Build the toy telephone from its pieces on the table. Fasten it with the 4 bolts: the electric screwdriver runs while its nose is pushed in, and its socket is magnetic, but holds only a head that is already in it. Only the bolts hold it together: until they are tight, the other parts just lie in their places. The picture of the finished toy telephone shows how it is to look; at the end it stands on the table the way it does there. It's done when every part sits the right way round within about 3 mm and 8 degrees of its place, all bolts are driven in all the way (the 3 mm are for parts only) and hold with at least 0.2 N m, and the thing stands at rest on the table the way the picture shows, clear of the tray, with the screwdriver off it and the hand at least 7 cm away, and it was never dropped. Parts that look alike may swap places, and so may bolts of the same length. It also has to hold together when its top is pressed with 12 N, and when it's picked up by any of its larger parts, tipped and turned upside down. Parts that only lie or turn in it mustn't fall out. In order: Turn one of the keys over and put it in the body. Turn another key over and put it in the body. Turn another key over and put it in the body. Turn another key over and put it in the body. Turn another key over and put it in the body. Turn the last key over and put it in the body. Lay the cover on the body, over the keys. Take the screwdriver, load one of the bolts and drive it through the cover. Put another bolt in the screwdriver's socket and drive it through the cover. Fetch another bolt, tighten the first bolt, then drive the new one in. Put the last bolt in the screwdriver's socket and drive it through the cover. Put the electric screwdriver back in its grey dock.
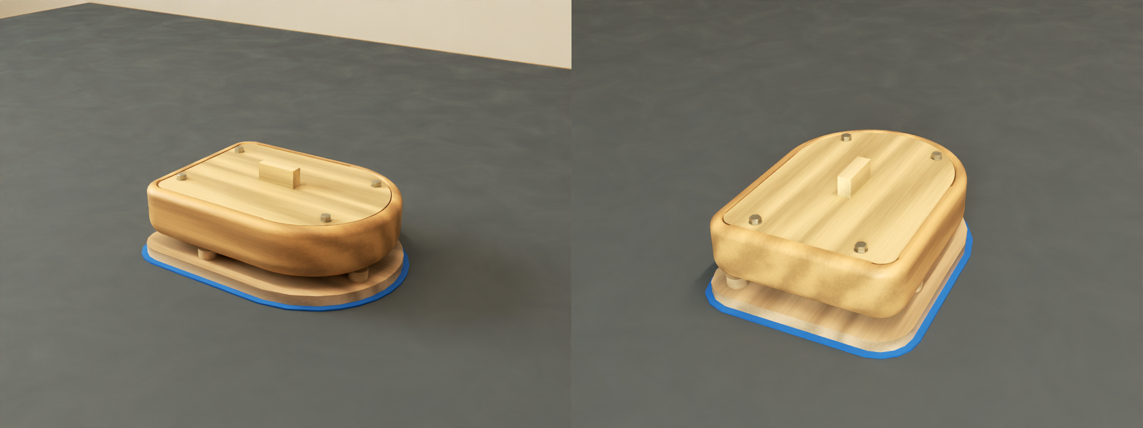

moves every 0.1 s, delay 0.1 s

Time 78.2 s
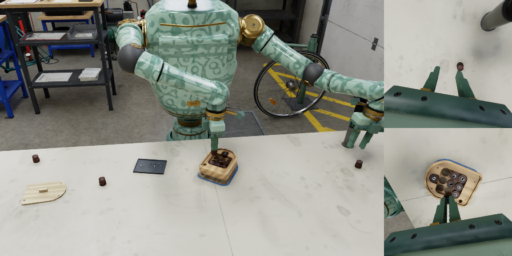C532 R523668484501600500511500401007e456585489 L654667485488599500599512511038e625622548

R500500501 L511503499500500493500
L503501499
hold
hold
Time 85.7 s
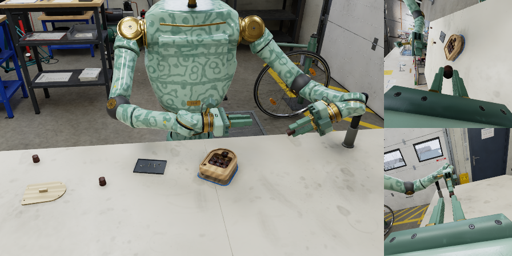C532 R553634479599500511511500401018e435639508 L586646481409539489539592504020e618636555

L456477498498500523500e473523499
L461480498498500520500
L469484498498500516500
L478489499499500511500
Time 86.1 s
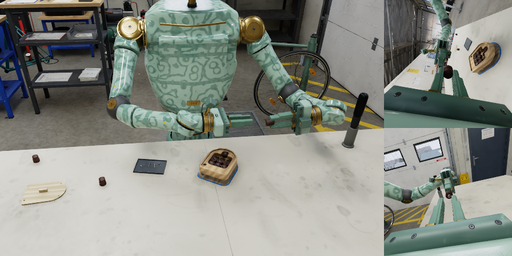C532 R553634479599500511511500401018e435639509 L568636480401509489509600500020e607646555

L487494500499500507500
L495497501
hold
hold
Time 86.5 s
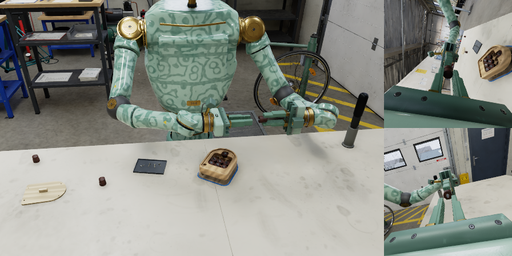C532 R553634479599500511511500401018e435639509 L563634480401500489500600499020e602649555

L500500500
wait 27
R501500501
R504500501
R508500502
R512499502
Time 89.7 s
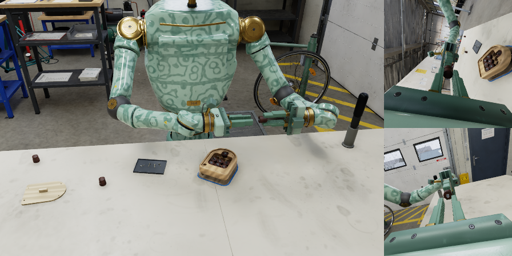C532 R554634479599500511511500401018e436639508 L563634480401500489500600499020e602649555

R512499503
R511500503
R508500502
R505499501500500500489
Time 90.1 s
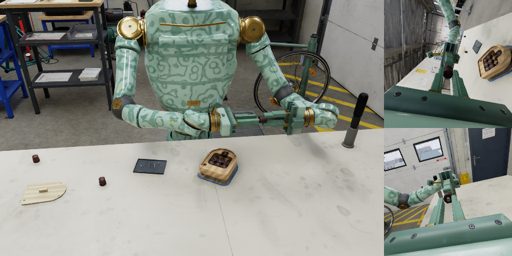C532 R559634480599500511511500401018e441639508 L563634480401500489500600499020e602649555

hold
hold
R501500501500500500497
hold
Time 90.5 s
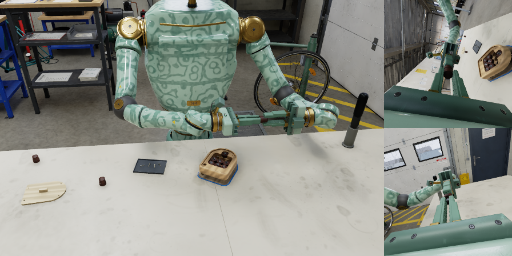C532 R560634480599500511511500401007e442639508 L563634480401500489500600499020e602649555

hold
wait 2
L499499500500500500515
L499499500500500500512
hold
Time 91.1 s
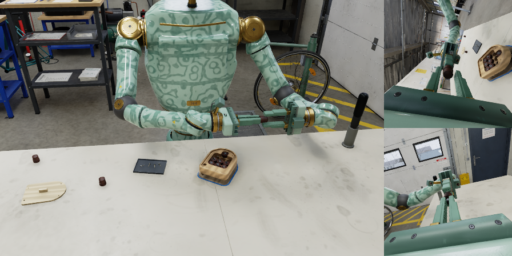C532 R560634480599500511511500401007e442639508 L563634480401500489500600499035e602649555

L499500501e493504498
Le487506496
Le486506495
L502499501
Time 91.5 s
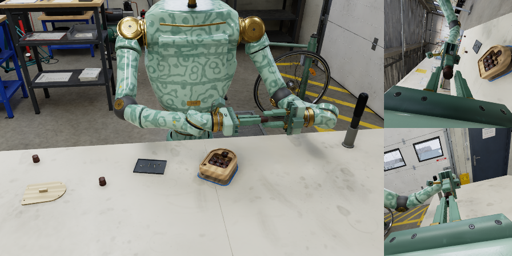C532 R560634480599500511511500401007e442639508 L563634480401500489500600499032e599651554

L505499501
R499501501499500503500 L512499501
R497505501499500507500 L519499502e510494500
R495510502499500514500 L523500503
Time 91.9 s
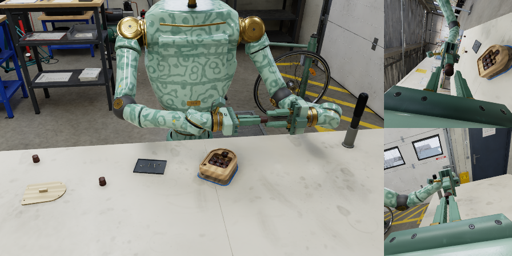C532 R560635480599504511511499401007e441638507 L567634481401500489500600499032e599650554

R492514504498500520500 L525500504
R490517504497499526500 L521501503e510494501
R487521504497499530500 L514502502501499500500e497500496
R484522503496500532500 L507501500
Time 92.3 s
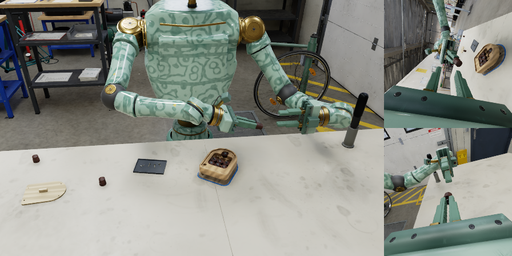C532 R557642482593536511512500401007e436622496 L577634482401500488500600500032e605647554

R483521503496500533500
R484521503497500534500
R483520502497500533500
R482519503496500533500
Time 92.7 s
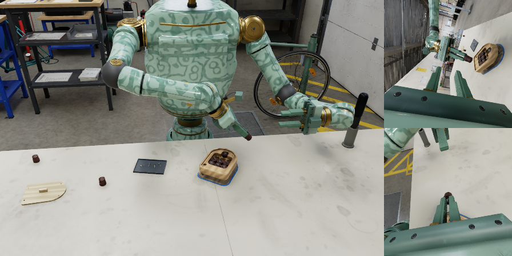C532 R549652483564576507512500401007e442597489 L578635482401500488500600500032e603647553

R481518504496500533500
R483517504497500531500
R484518504497500529500
R488518504498500523500
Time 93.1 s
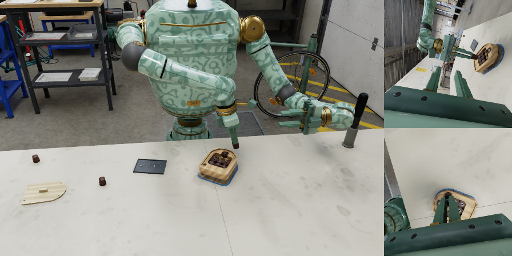C532 R541660483522598502512499401007e459583489 L578634482401500488500600500032e603647553

R492517504499500516500 L500500501
R496514504499500509500
R499510502500499504500
R499505502
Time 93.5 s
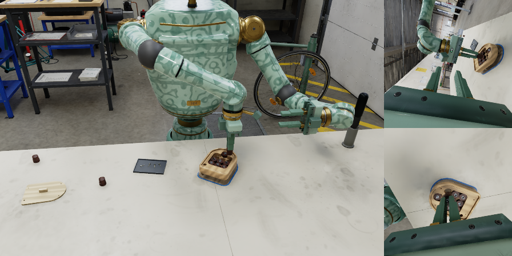C532 R538667484501600499512499401007e471582493 L578635482401500488500600500032e603648553

R500501501500500500500
R500500501
hold
hold
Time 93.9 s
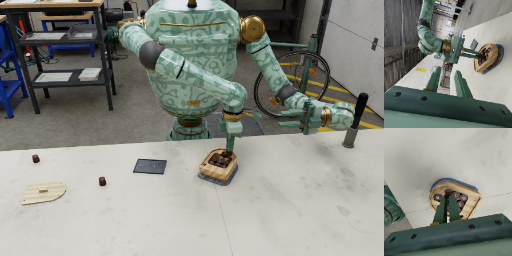C532 R538668484500600500512500401007e472583494 L578635482401500488500600500032e603648553

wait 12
R500502500
R500505500
R500509501
R500513501
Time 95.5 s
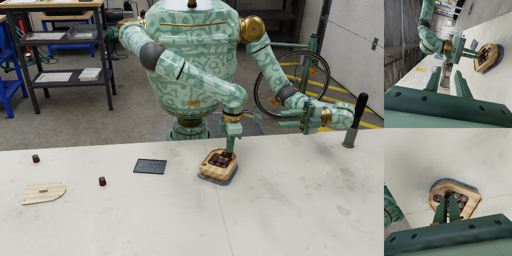C532 R538670484500600500512500401007e472584494 L578635482401500488500600500032e603648553

R500514501
R500512500
R500510500
R499508500
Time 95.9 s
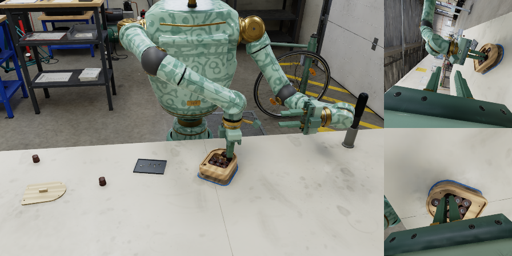C532 R538676484500600500512500401007e474588494 L578635482401500488500600500032e603648553

R499508501
R500507501500500500506
hold
hold
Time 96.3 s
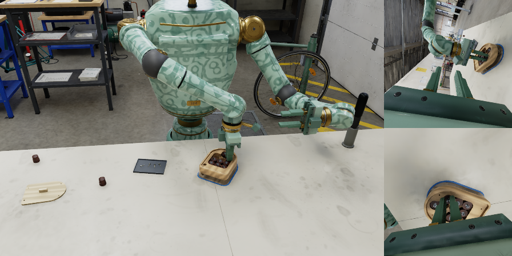C532 R538679484500600500512500401013e474591494 L578635482401500488500600500032e603648553

hold
hold
hold
hold
R499497500
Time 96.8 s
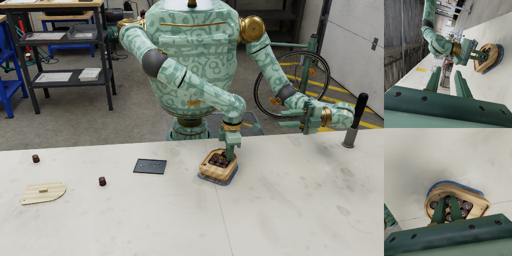C532 R538679484500600500512500401013e474591494 L578635482401500488500600500032e603648553

R499493500500500500525
R494489499
R486488498
R476489495
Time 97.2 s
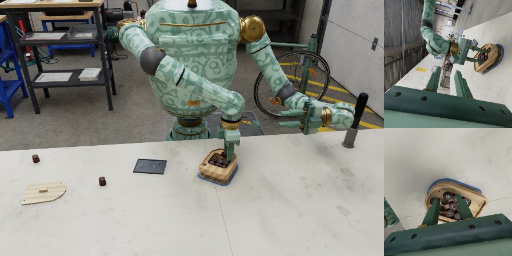C532 R536675484500600500512500401038e472588494 L578635482401500488500600500032e603648553

R466491492
R458494490
R452497490
R450498489
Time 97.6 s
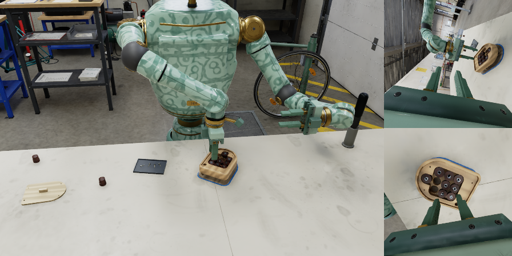C532 R520672480500600499512499401038e459583490 L578635482401500488500600500032e603648553

R450498489
R450498489
R451497490
R450497491
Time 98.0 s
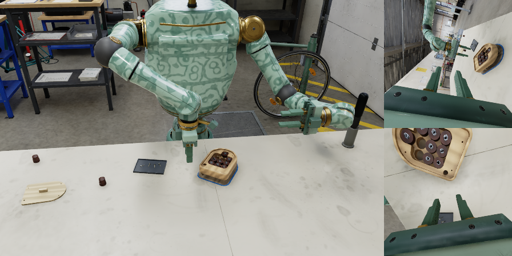C532 R498671475501600499512499401038e439579488 L578635482401500488500600500032e603648553

R450498491
R450499490
R450499490
R451498489e460503515
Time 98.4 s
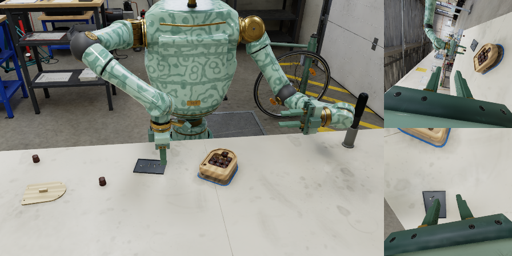C532 R475670470500600499512499401038e421576492 L578635482401500488500600500032e603648553

R452498488 Le498502499
R451498489e463508518
R450498490
R450498489e469505521
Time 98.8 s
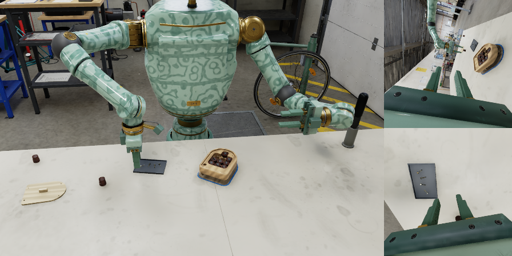C532 R454670465500600500512500401038e403578499 L578635482401500488500600500032e603648553

R451499489e472509521
R455499491
R461499492 L500500500
R470499494
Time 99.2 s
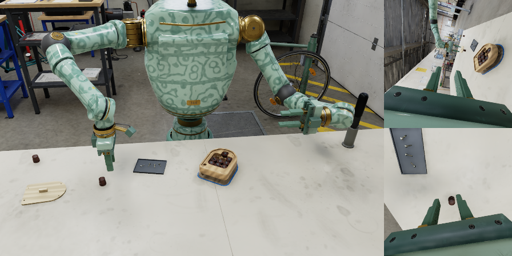C532 R433669460500600500512500401038e390581508 L578635482401500488500600500032e603647553

R481499497
R490499498
hold
hold
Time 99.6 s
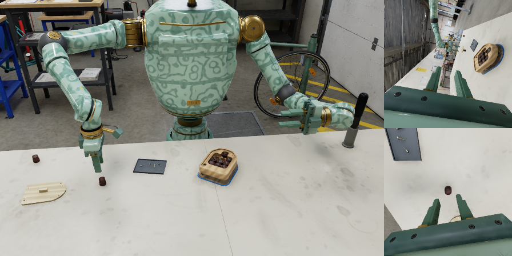C532 R425669459500600500512500401038e387581511 L578635482401500488500600500032e603647553

hold
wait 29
R500500501 L499499501500500500486
R500503501 L495499501
R500507501 L489499502499501500500
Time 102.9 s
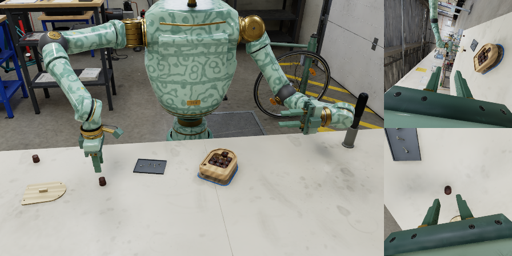C532 R425669459500600500512500401038e387581511 L578634482401500488500600500030e603647553

R500513501 L480502503
R501519501 L471504504e479516504
R501520500 L463506505
R500519500 L458507505
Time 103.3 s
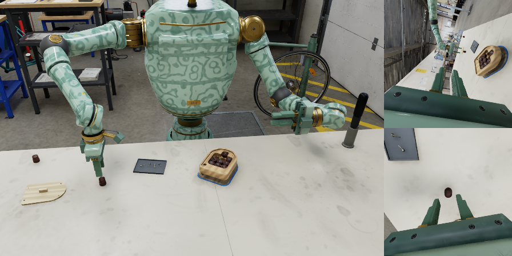C532 R425675459500600500512500401038e388584510 L569635483401500489500600499018e597652554

R500516500 L455507505e464515505
R500513501 L454508504
R500509501 L454508503
R500506500 L456508503e464509505
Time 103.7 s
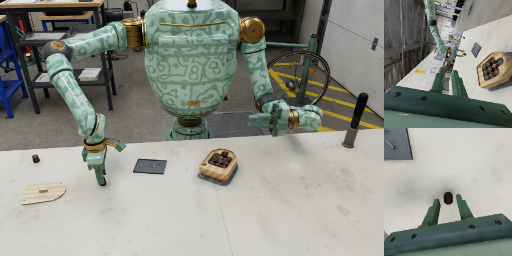C532 R425682459500600500512500401038e390588508 L549639484401500489500600499018e582659557

R500503500 L471505503e483505505
Le512500507
Le528496507
Le532494507
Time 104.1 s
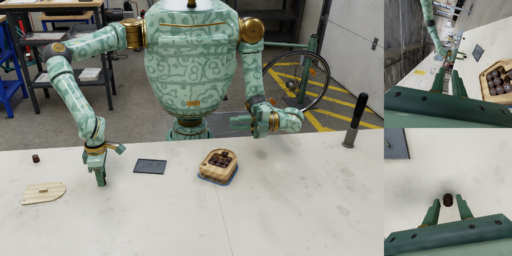C532 R425684459500600500512500401038e390589508 L536641485401500489500600499018e576661559

R500500501500500500478 L497501501e528494506
L480504503
L463508506
R499499500 L455508507
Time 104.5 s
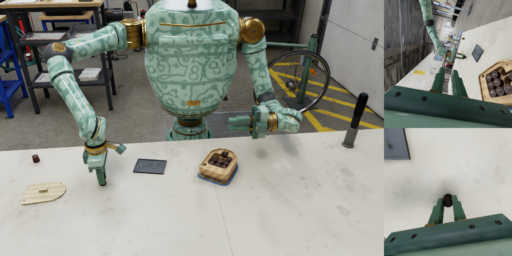C532 R426684459500600500512500401020e390589508 L533642486401500489500600499018e584659562

L455507506
R500499500500500500493 L459506505e469506504
R500499501500500500504 L466505505
R500496501 L475503503
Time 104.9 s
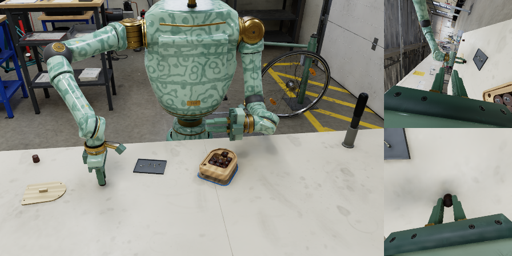C532 R425684459500600500512500401020e390589508 L513646488401500489500600499018e571663565

R500492501 L484502502
R503487502500500498500 L493502501
R508482503500500495500
R517479507501500489500
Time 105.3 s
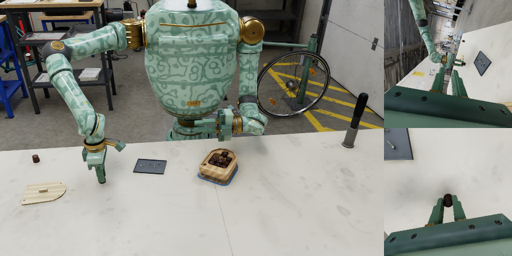C532 R426681459501600500512500401020e389588509 L505647489401500489500600499018e565663565

R527479512502500484500
R537480515503500478500
R545483517504500472500
R548485519504500469500e490512512
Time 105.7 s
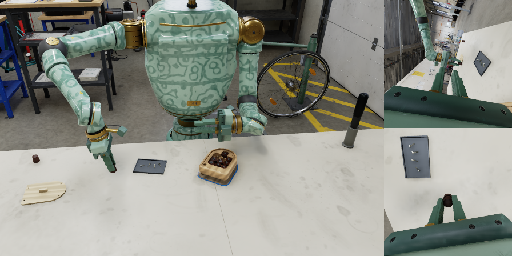C532 R437672464524597502512499401020e384587514 L505647489401500489500600499018e565663565

R549484520503500469500
R549482520503500469500
R549480520504500468500
R547479520504500468500
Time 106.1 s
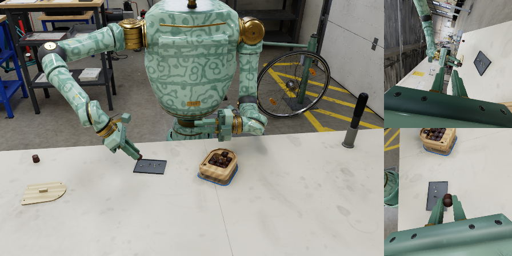C532 R459665472564576507512499401020e380594519 L505647489401500489500600499018e565664565

R545479520503500469500
R545479520503501469500
R544479519504501469500
R538481516503501472500
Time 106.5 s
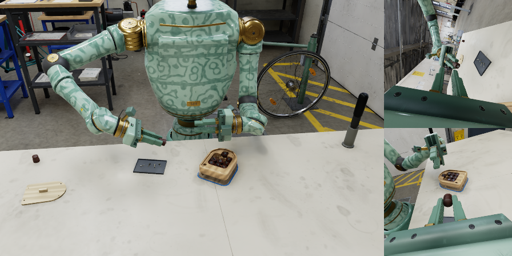C532 R479656481591539511512500401020e381605521 L505647489401500489500600499018e565664565

R532484512502501476500e514530501
R524488509502500483500
R515493507502500489500
R507497504
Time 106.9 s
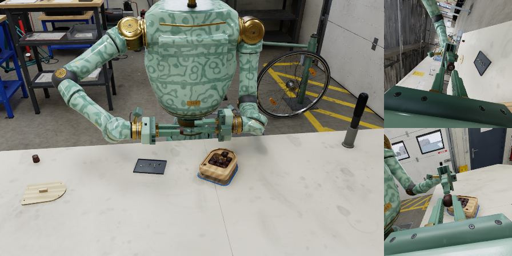C532 R493649487599505511511499401020e386617521 L505647489401500489500600499018e565663565

R502498502500500498500
hold
hold
R500500500
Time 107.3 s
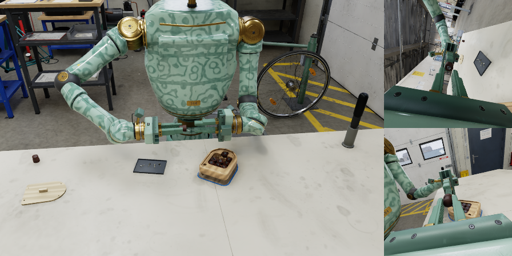C532 R495648488599500511511500401020e387620522 L505647489401500489500600499018e565663566

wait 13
L497500500
L494500499
L489500498
L486501498e487500498
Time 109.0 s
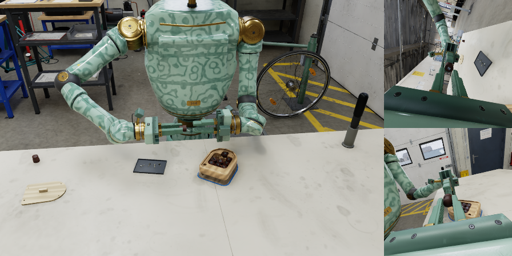C532 R495648488599500511511500401020e387620522 L504647488401500489500600499018e564663565

L486501498
L489500499
L493500499
L496500500500500500488
